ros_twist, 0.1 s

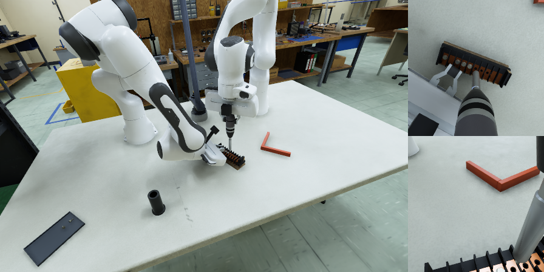R 383 -14 812, -13 92 -37, 99 14 0, 0. L 412 17 971, 1 0 -100, 71 71 1, 35. Camera 993 -254 1360, -78 21 -59, 31 95 -7

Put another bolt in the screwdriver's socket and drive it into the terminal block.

right_twist: {linear: {x: 0.000, y: 0.000, z: 0.000}, angular: {x: 0.00, y: 0.00, z: 0.00}}
right_gripper: {position: 0.000}
left_twist: {linear: {x: -0.001, y: 0.001, z: -0.028}, angular: {x: 0.00, y: 0.00, z: 0.00}}
left_gripper: {position: 0.000}
